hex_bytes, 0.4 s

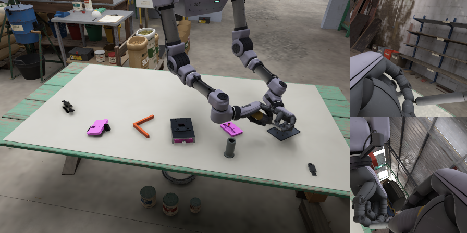R 418 657 915, 81 54 -22, 58 -71 40, 25, tips 15 21 124, 22 62 125, 5 60 125, -11 55 122, -36 83 110. L 509 729 918, -37 51 -77, -76 31 58, 0, tips 16 -41 108, 21 -52 109, 5 -44 66, -12 -42 58, -28 -39 53. Base. Camera 827, 1 58 82, 100 -1 0

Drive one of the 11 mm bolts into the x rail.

800800800800800800E3A80080080080080080080080080080080080080080080081280C7F9800800800FFF8008008008007F280E8008008007FE7F880D7FB7F780C800800800
